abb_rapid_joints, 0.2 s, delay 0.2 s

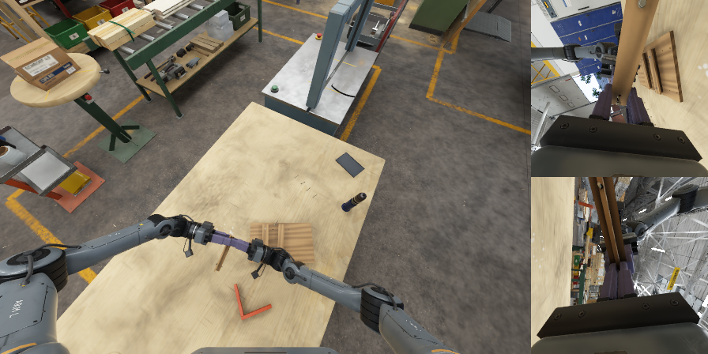R joints 10 17 -78 70 15 45 88, 299 131 162, 32 92 23, -46 -6 89, 6. L joints 45 53 -100 84 -20 57 82, 307 153 168, -22 -96 -20, 46 8 -88, 28. Torso joints 579. Base. Head 0 64. Camera 222 0 930, 44 0 -90, 0 -100 0
T_ROB_R: MoveAbsJ [10.3,17.0,-78.2,69.7,14.9,45.4,88.0], vmax, fine, tool0;
T_ROB_R: g_MoveTo 5.6;
T_ROB_L: MoveAbsJ [44.6,53.4,-100.3,84.0,-20.4,56.5,82.0], vmax, fine, tool0;
T_ROB_L: g_MoveTo 27.7;
Set_torso [578.5];
Set_base [0.0,0.0,0.0];
Set_head [0.1,64.1];

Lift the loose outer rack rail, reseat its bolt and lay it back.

T_ROB_R: MoveAbsJ [10.6,16.2,-78.2,69.6,14.8,44.8,87.9], vmax, fine, tool0;
T_ROB_R: g_MoveTo 6.7;
T_ROB_L: MoveAbsJ [44.3,52.8,-100.2,84.5,-20.3,56.0,82.2], vmax, fine, tool0;
T_ROB_L: g_MoveTo 0.0;
Set_base [0.1,0.1,0.0];
Set_head [0.2,64.1];
